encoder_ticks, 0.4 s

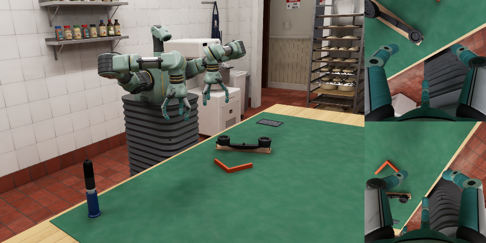R joints 132 56 -121 108 -102 107 14, 439 -330 269, 0 0 -100, -100 6 0, 80, tips 0 -48 147, 41 24 146, -42 24 146. L joints 112 10 -90 99 -105 110 -40, 418 -30 275, 0 0 -100, -6 -100 0, 118, tips 0 67 147, 58 -34 147, -58 -33 147. Torso joints 301. Base. Camera 1345 -1351 671, -62 72 -30, 76 64 -5
3548,2687,670,3274,891,3264,2210,80,0,-48,147,41,24,146,-42,24,146,3317,2158,1024,3171,858,3302,1597,118,0,67,147,58,-34,147,-58,-33,147,301,0,0,2048

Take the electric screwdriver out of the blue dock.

3548,2689,669,3274,890,3264,2208,80,0,-49,147,41,24,146,-42,24,146,3318,2154,1023,3168,858,3303,1597,118,0,67,147,59,-34,147,-58,-33,147,301,0,-12,2048
